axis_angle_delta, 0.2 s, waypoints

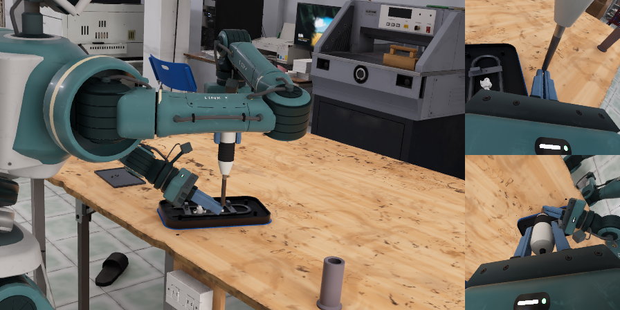R 424 -123 233, 0 1 -100, -89 46 0, 37. L 417 -109 61, 58 -69 -44, -77 -64 0, 2. Base. Camera -485 -1133 592, 65 71 -28, 75 -66 6

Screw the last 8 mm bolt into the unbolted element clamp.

right position: 0.1 0.0 -0.1; rotation: 0.00 0.00 1.00 23.5; gripper: 0.0
left position: -0.1 0.0 0.0; rotation: -0.72 -0.68 -0.16 0.4; gripper: 0.3
base: 0.0 0.0 0.0
